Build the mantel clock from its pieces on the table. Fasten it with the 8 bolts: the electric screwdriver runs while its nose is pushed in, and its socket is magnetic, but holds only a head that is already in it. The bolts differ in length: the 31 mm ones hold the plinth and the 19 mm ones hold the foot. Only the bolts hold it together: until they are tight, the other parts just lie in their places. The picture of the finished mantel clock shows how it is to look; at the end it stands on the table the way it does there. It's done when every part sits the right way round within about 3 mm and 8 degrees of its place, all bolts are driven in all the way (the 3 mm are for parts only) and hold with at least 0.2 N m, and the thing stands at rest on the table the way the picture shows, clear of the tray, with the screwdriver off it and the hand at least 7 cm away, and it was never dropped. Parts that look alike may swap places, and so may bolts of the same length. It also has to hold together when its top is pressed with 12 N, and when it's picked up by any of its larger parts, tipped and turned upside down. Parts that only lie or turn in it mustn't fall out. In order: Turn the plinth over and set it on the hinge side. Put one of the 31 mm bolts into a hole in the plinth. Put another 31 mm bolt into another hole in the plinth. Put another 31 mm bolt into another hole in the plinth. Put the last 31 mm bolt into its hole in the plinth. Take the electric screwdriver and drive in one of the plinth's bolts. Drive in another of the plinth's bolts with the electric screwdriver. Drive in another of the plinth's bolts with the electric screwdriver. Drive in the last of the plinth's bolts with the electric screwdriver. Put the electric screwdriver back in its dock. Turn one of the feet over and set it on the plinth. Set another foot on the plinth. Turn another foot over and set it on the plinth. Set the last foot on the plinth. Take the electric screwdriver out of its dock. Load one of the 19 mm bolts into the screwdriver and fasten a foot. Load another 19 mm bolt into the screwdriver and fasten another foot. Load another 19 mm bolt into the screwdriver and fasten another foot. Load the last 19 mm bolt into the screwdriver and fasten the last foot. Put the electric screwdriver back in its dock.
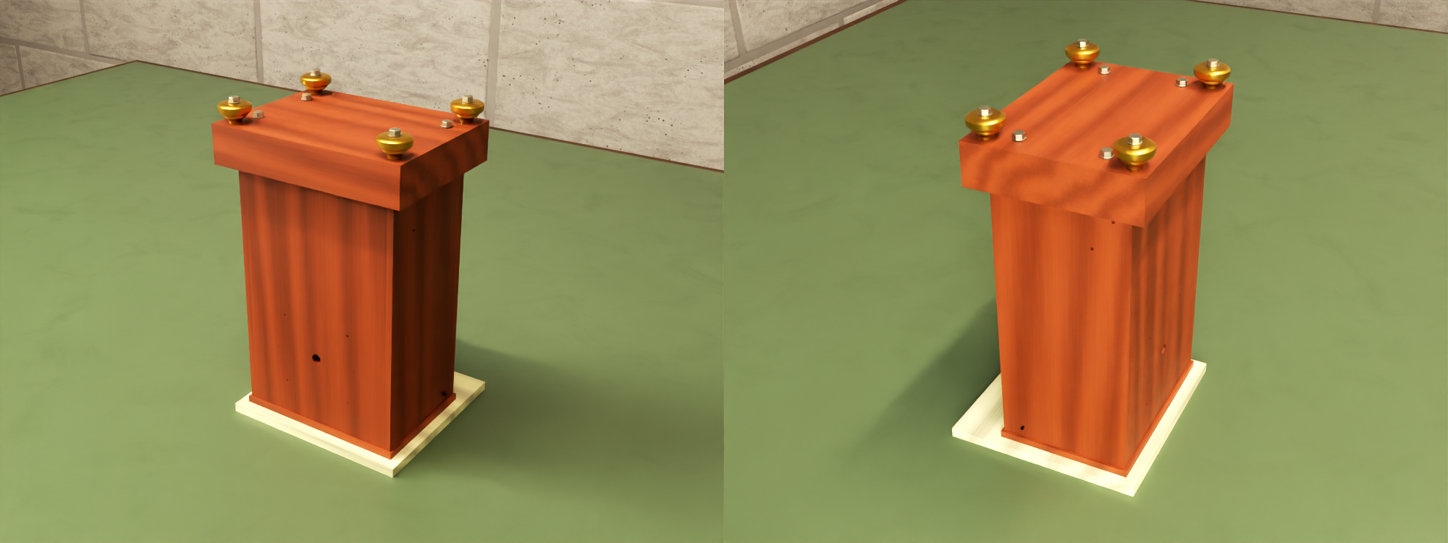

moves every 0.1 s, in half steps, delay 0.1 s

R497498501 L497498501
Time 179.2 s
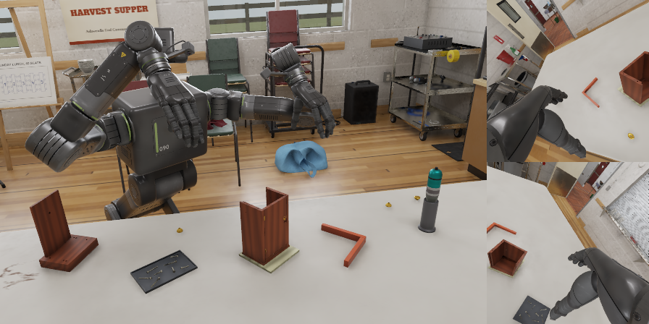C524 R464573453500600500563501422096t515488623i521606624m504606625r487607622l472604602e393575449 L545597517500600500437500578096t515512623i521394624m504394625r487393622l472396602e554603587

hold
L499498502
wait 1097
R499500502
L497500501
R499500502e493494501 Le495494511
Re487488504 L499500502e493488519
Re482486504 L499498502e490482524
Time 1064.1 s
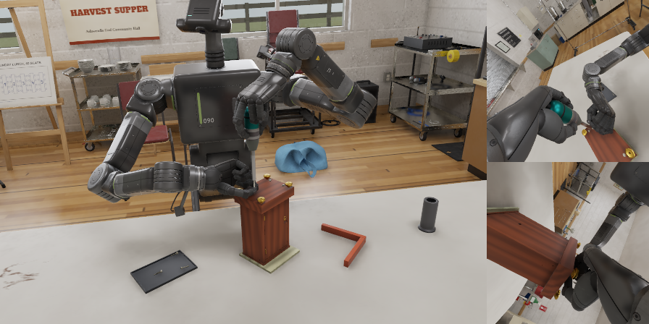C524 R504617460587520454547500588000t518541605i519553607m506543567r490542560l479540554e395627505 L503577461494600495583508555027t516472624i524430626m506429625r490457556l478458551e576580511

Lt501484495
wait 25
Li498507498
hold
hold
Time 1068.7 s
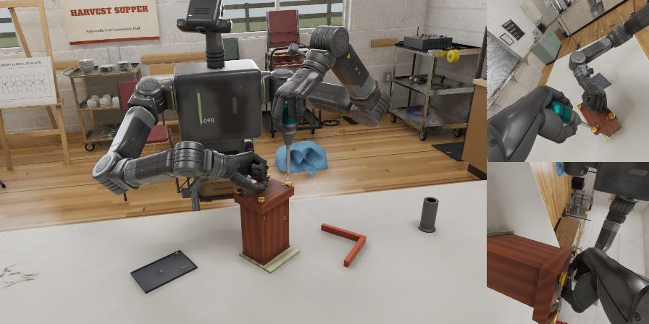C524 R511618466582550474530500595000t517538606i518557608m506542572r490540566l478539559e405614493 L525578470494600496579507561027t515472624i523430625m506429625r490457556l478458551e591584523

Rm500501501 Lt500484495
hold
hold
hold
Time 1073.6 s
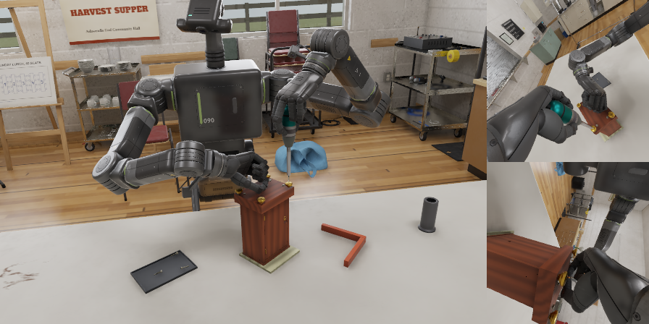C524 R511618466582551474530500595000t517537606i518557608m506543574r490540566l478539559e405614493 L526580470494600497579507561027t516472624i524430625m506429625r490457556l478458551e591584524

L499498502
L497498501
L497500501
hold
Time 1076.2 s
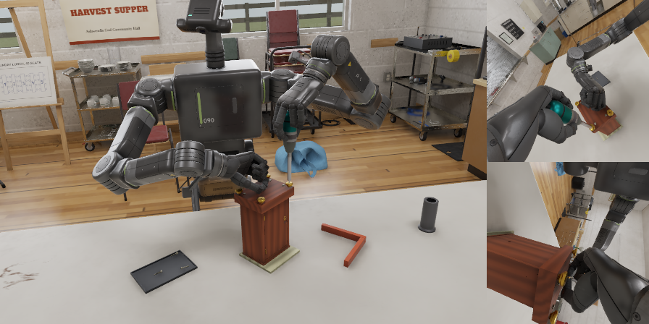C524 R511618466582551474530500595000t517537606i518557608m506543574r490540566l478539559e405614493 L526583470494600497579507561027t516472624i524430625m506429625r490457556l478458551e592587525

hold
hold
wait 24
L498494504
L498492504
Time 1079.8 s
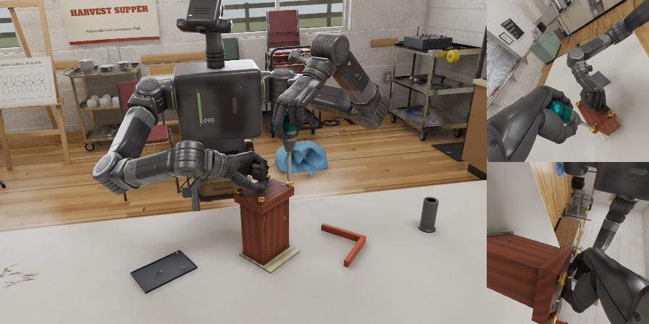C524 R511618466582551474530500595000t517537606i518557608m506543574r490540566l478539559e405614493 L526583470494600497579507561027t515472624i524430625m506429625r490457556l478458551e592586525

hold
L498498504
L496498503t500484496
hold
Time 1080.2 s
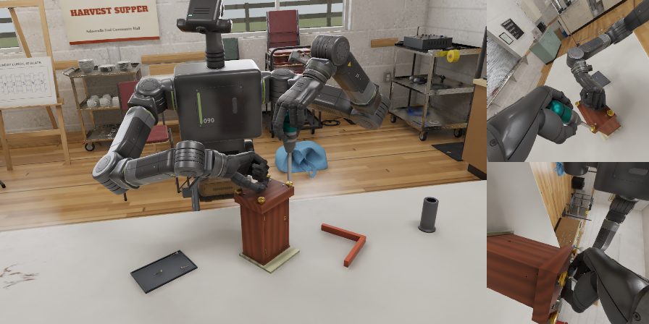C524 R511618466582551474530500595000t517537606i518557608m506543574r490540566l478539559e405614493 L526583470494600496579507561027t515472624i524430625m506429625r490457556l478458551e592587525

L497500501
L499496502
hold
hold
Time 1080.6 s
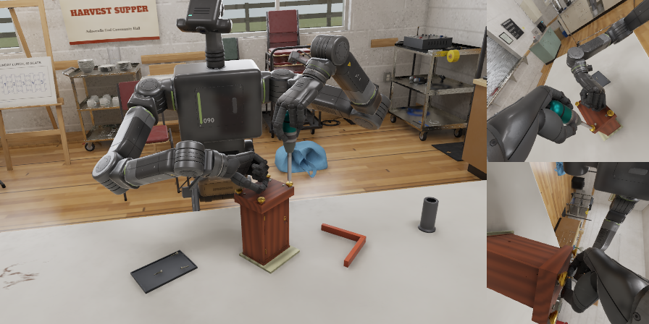C524 R511618466582551474530500595000t517537606i518557608m506543574r490540566l478539559e405614493 L526583470494600497579507561027t515472624i524430625m506429625r490457556l478458551e592587525

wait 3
Li498507498
Lt501484495
hold
hold
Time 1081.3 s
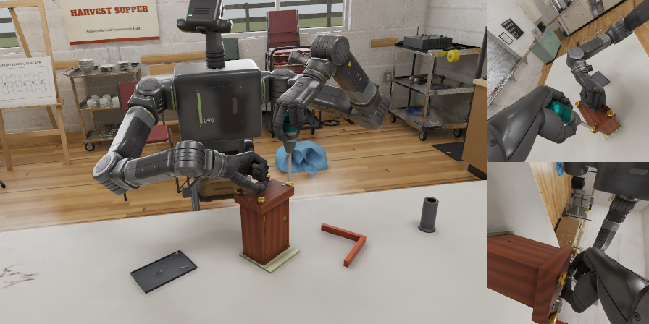C524 R511618466582551474530500595000t517537606i518557608m506543574r490540566l478539559e405614493 L526583470494600497579507561027t515472624i523430625m506429625r490457556l478458551e592587525

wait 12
Li500506499
hold
hold
hold
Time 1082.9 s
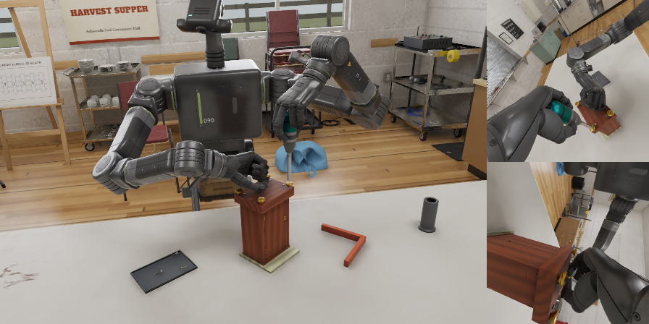C524 R511618466582551474530500595000t517537606i518557608m506543574r490540566l478539559e405614493 L526583470494600497579507561027t515472624i524430625m506429625r490457556l478458551e592587525

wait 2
Lt502484495
hold
L498494504
L498492504
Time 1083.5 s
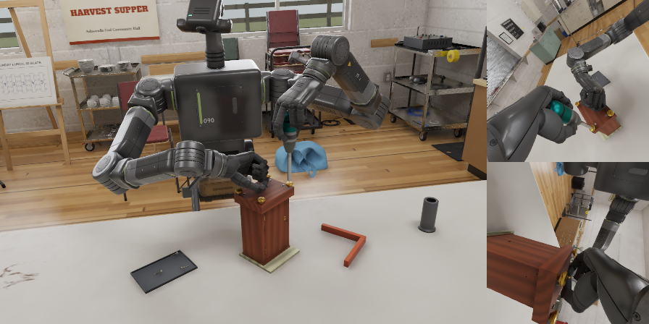C524 R511618466582551474530500595000t517537606i518557608m506543574r490540566l478539559e405614493 L526583470494600497579507561027t516472624i524430625m506429625r490457556l478458551e592587525

L497490501i499507498
hold
L495496502
L496498503t500484496
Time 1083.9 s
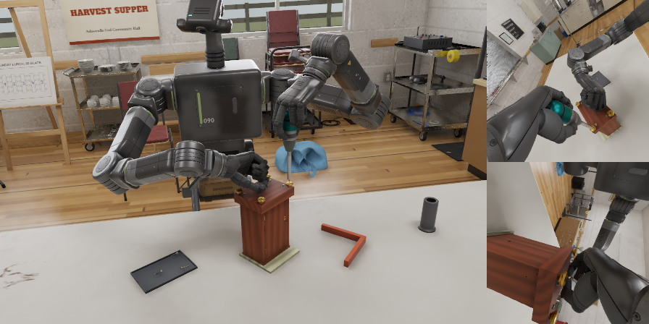C524 R511618466582551474530500595000t517537606i518557608m506543574r490540566l478539559e405614493 L526582470494600497579507561027t516472624i524430625m506429625r490457556l478458551e591586525

L498500504
hold
L499498502
L497498501t501484495
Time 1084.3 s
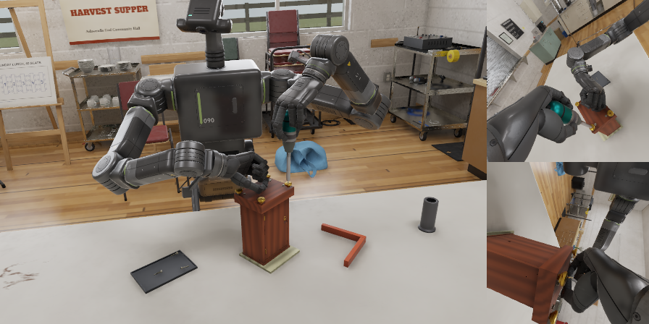C524 R511618466582551474530500595000t517537606i518557608m506543574r490540566l478539559e405614493 L526583470494600497579507561027t516472624i524431625m506429625r490457556l478458551e592586525

hold
L498498504
L498500504
L499496502
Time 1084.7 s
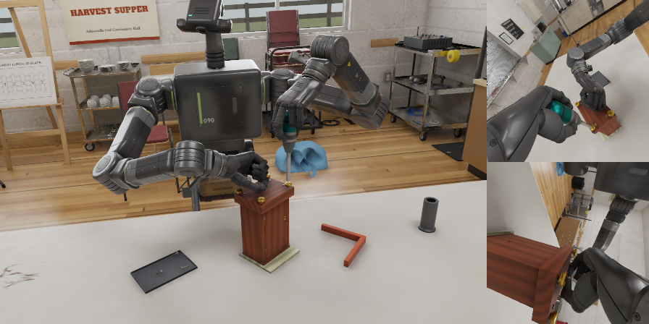C524 R511618466582551474530500595000t517537606i518557608m506543574r490540566l478539559e405614493 L526583470494600496579507561027t516472624i524431625m506429625r490457556l478458551e592587525

hold
L497496501
hold
hold
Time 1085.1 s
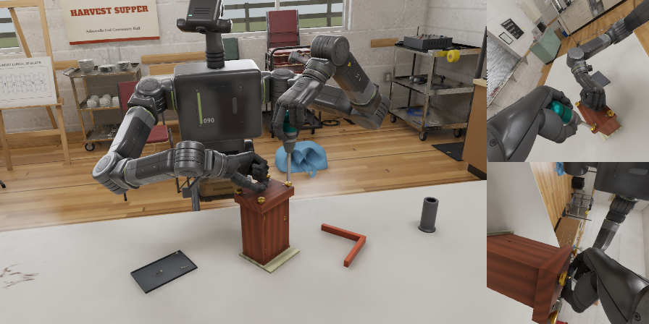C524 R511618466582551474530500595000t517537606i518557608m506543574r490540566l478539559e405614493 L526583470494600497579507561027t516472624i524431625m506429625r490457556l478458551e592587525

hold
hold
hold
hold
hold
hold
hold
hold
Li499506499
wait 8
Lt500484495
hold
hold
hold
hold
hold
hold
hold
L498494504
hold
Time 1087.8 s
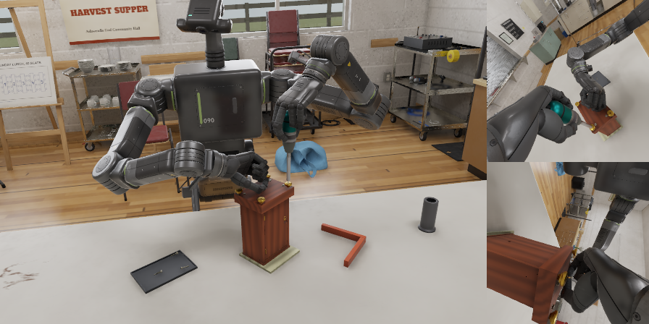C524 R511618466582551474530500595000t517537606i518557608m506543574r490540566l478539559e405614493 L526583470494600497579507561027t516472624i524430625m506429625r490457556l478458551e591587525

L498492504
L499492502
hold
L499496502
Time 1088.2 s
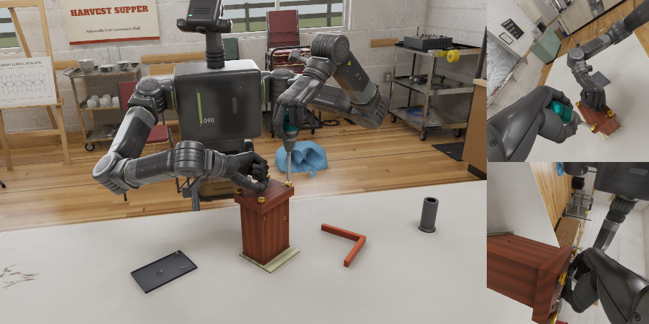C524 R511618466582551474530500595000t517537606i518557608m506543574r490540566l478539559e405614493 L526583470494600497579507561027t516472624i524430625m506429625r490457556l478458551e592586525

L499498502
hold
L497498501
L496498503
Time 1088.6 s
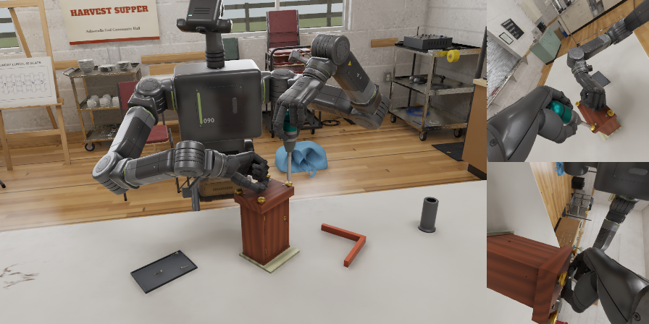C524 R511618466582551474530500595000t517537606i518557608m506543574r490540566l478539559e405614493 L526583470494600497579507561027t516472624i524430625m506429625r490457556l478458551e592586525

hold
L498498504
L499498502
L499498502
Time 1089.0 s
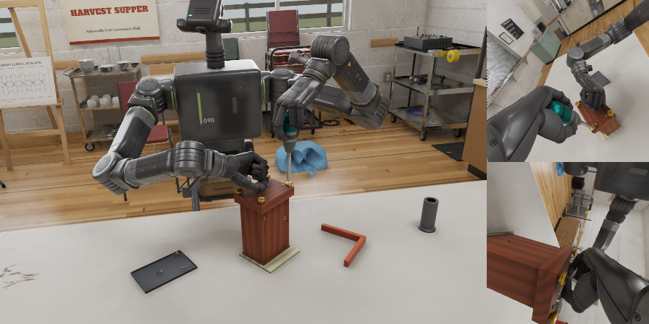C524 R511618466582551474530500595000t517537606i518557608m506543574r490540566l478539559e405614493 L526583470494600497579507561027t515472624i524430625m506429625r490457556l478458551e592587525

L499498502
L496500503
hold
L499496502
hold
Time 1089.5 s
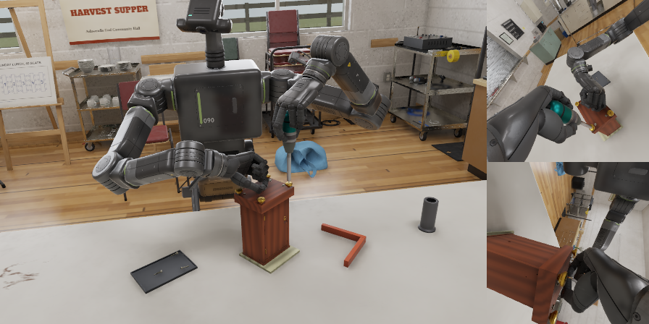C524 R511618466582551474530500595000t517537606i518557608m506543574r490540566l478539559e405614493 L526583470494600496579507561027t515472624i524430625m506429625r490457556l478458551e592587525

hold
hold
Lt501484495
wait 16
Lt502477492i498510498m500512496
L496498503t502472489i498513497m500515495
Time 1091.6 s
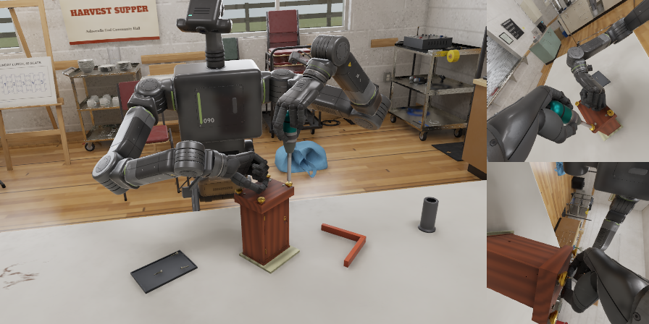C524 R511618466582551474530500595000t517537606i518557608m506543574r490540566l478539559e405614493 L526583470494600496579507561027t516472624i524430625m506429625r490457556l478458551e592587525

Lt502471489m500516495
hold
L499500502i498514496m500516494
L499502502
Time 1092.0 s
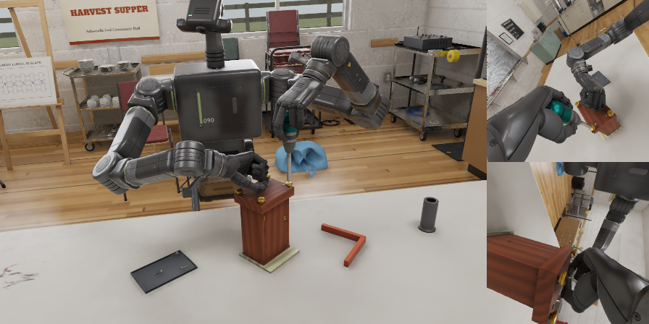C524 R511618466582551474530500595000t517537606i518557608m506543574r490540566l478539559e405614493 L526583470494600496579507561026t516471624i524431625m507429625r490457556l478458551e592587525

hold
L497504501i498513497
hold
L498504504
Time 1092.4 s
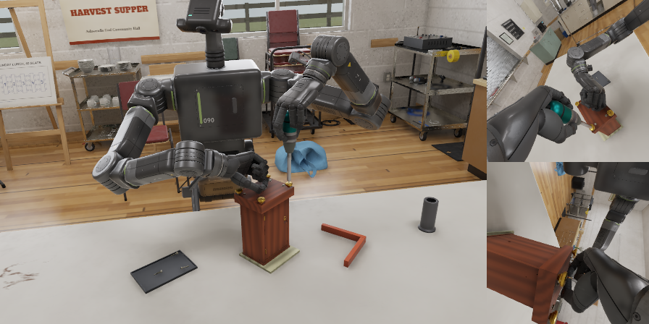C524 R511618466582551474530500595000t517537606i518557608m506543574r490540566l478539559e405614493 L526584470494600496579507561026t515471624i523431625m507429625r490457556l478458551e592587525

L498504504
L499506502
hold
L499506502
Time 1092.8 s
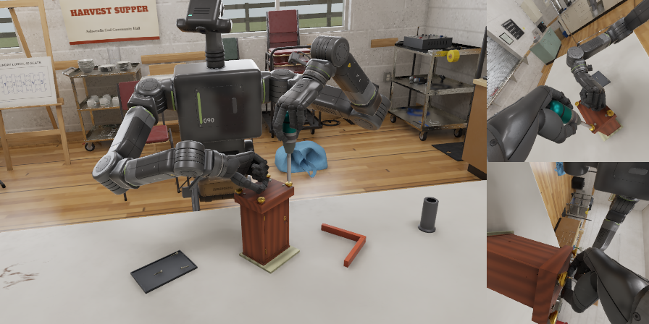C524 R511618466582551474530500595000t517537606i518557608m506543574r490540566l478539559e405614493 L526584470494600496579507561026t515471624i523431625m507429625r490457556l478458551e592587525

Lt503471488
L499508502
hold
L499508502t503472489m499516494
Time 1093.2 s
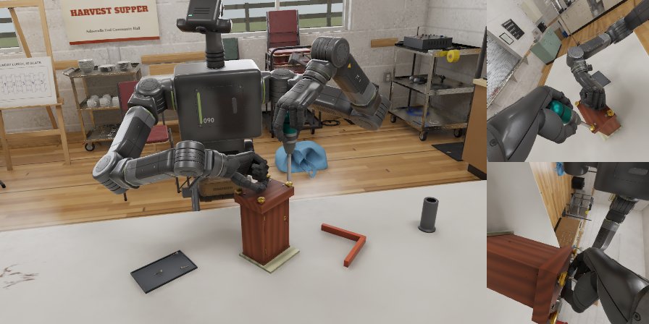C524 R511618466582550474530500595000t517537606i518557608m506543574r490540566l478539559e405614493 L526584470494600496579507561026t516471624i523431626m507429625r490457556l478458551e592587525

hold
L499508502
L499510502
hold
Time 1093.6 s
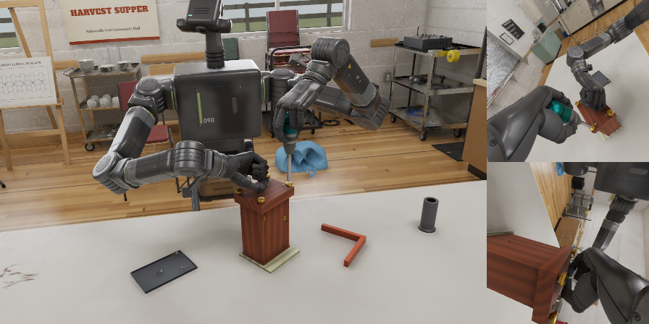C524 R511618466582550474530500595000t517537606i518557608m506543574r490540566l478539559e405614493 L526585470494600496579507561026t516471624i523431626m507429625r490457556l478458551e592588526

L496510503
hold
L497510501
L499512502
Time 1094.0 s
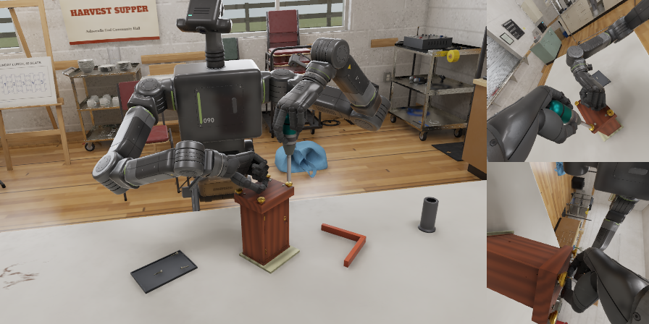C524 R511618466582550474530500595000t517537606i518557608m506543574r490540566l478539559e405614493 L526585470494600496579507561026t516471624i523431626m507429625r490457556l478458551e592588526

Lt501472489
L499496502500500500500
hold
hold
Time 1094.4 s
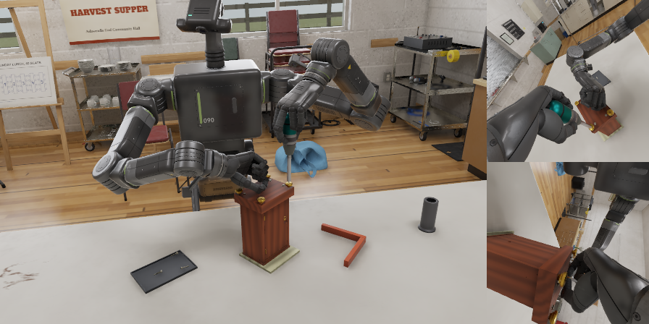C524 R511618466582551474530500595000t517537606i518557608m506543574r490540566l478539559e405614493 L526584470494600495579508561026t516471624i523431626m507429625r490457556l478458551e592588526

hold
hold
hold
hold
L496500503501502498500
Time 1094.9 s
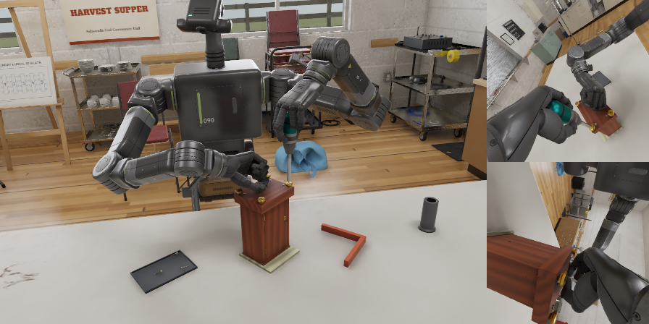C524 R511618466582550474530500595000t517537606i518557608m506543574r490540566l478539559e405614493 L526584470494600496579508561026t516471624i523431626m507429625r490457556l478458551e592588526

hold
hold
hold
hold
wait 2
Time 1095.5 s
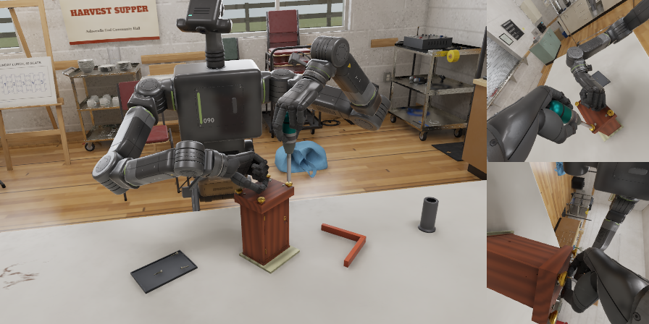C524 R511618466582551474530500595000t517537606i518557608m506543574r490540566l478539559e405614493 L526584470494600496580507560026t516471624i523431626m507429625r490457556l478458551e592587525

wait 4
Lt501472489
hold
hold
hold
Li499513496
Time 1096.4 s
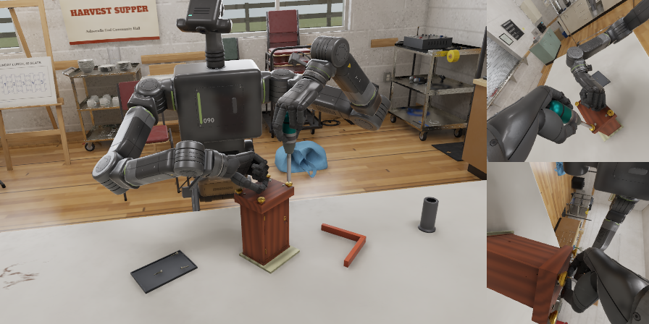C524 R511618466582551474530500595000t517537606i518557608m506543574r490540566l478539559e405614493 L526584470494600496580507560026t516471624i523431626m507429625r490457556l478458551e592587525

hold
hold
hold
hold
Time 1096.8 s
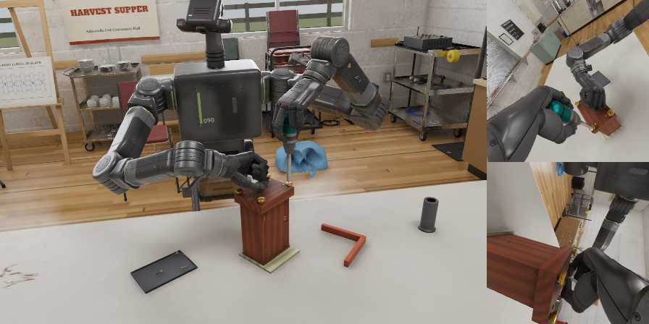C524 R511618466582551474530500595000t517537606i518557608m506543574r490540566l478539559e405614493 L526584470494600496580507560026t515471624i524431625m507429625r490457556l478458551e592587525

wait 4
Lt503472489
hold
hold
hold
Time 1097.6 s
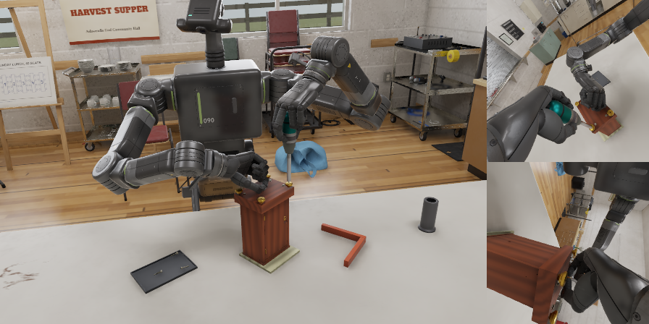C524 R511618466582551474530500595000t517537606i518557608m506543574r490540566l478539559e405614493 L526584470494600496580507560026t515471624i524431625m507429625r490457556l478458551e592587525

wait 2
R499500502
R499504502
R499508502
R497510501
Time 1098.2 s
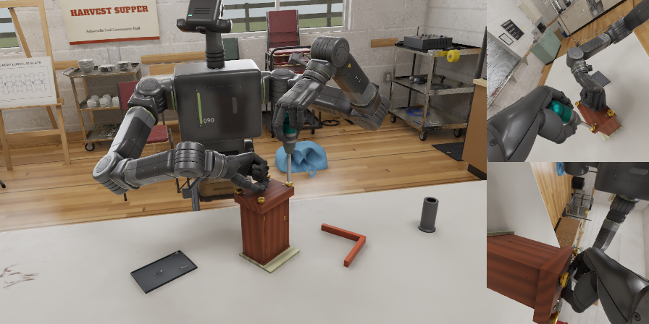C524 R511619466582551474530500595000t517537606i518557608m506543574r490540566l478539559e405614493 L526584470494600496580507560026t515471624i524431625m507429625r490457556l478458551e592587525

R497510501
L499500502
R497512501t500500501
Lt503472489
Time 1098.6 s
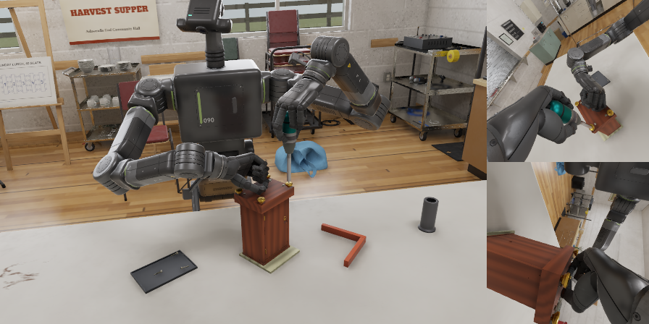C524 R511619466583550474530500595000t517537606i519557607m506544574r490540566l478539559e405615494 L526584470494600496580507560026t515471624i524431625m507429625r490457556l478458551e592587525

Rt501500501i500500501
hold
hold
Rt501499501e518532514
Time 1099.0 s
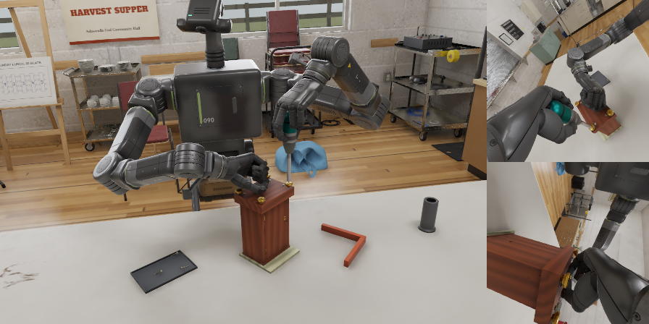C524 R511619466583550474530500595000t517538606i519557608m506544574r490540566l478539559e405615494 L526584470494600496580507560026t516471624i524431625m507429625r490457556l478458551e592587525

L497500501
R499510502 L496498500
hold
Rt502499501 L496500500t503475491i498511497m499514495
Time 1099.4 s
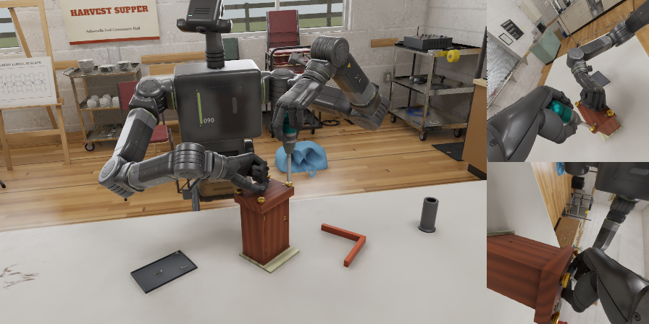C524 R511619466583550474530500595000t517538606i518557608m506544574r490540566l478539559e408618495 L526584470494600496580507560026t516471624i524431625m507429625r490457556l478458551e592587525

Lt501489497i499505499m500506498
Lt500501500i500499500m500499500
hold
hold
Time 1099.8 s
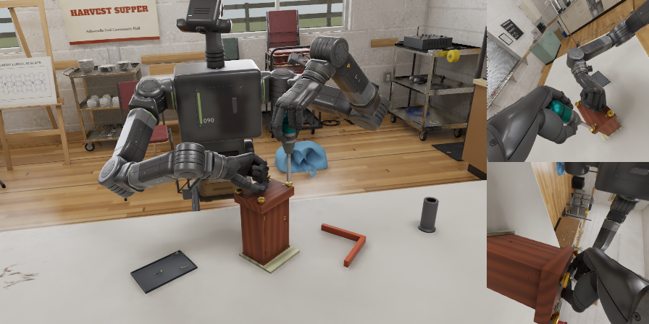C524 R511619466583550474530500595000t517538606i519557608m506544574r490540566l478539559e408618495 L525584470494600496580507560030t516473624i524429625m507427625r490457556l478458551e591587525

Lt499500500i500499500m500499500
Rt502499500 Lt500503500i500497500m500497500
Li500496500m500497500
Ri500500501 Li500498500
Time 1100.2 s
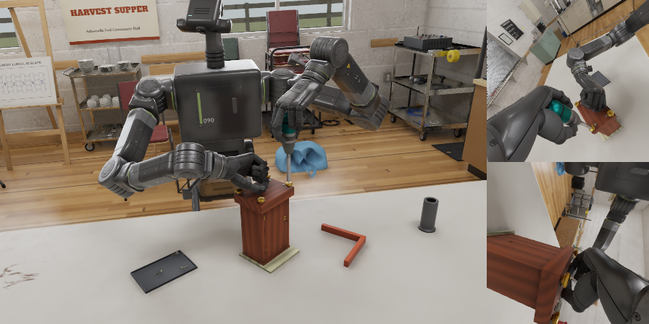C524 R511619466583550474530500595000t517537606i519557608m506544574r490540566l478539559e408618495 L525584470494600496580507560033t516475624i524428625m507425625r490457556l478458551e591587525

L499498502501498498500t500505500i500499500r500501504l501501503
R497510501 L497500501502498496500m500501500l500501503
L496500503i499500500r500503505l501503504
L497498501501500498500r500502504l500501505
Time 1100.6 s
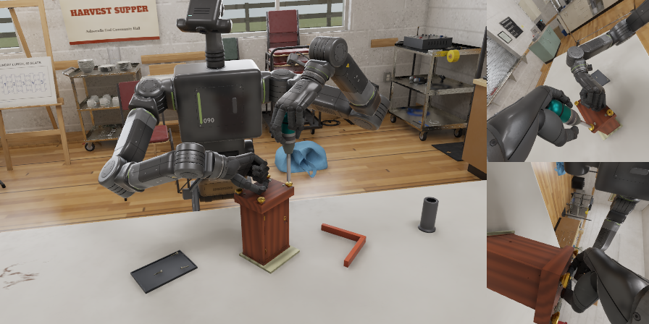C524 R511619466583550474530500595000t517537606i519556608m506544574r490540566l478539559e408618495 L525585470496600497579505561039t516479624i524426625m507425625r490458560l478460554e591587525

L499498502r500502504l501501504
Rt503499501 Lr500500502
Lr500500502l500500502
Rt503500501 L497498501l500500501
Lr500500502
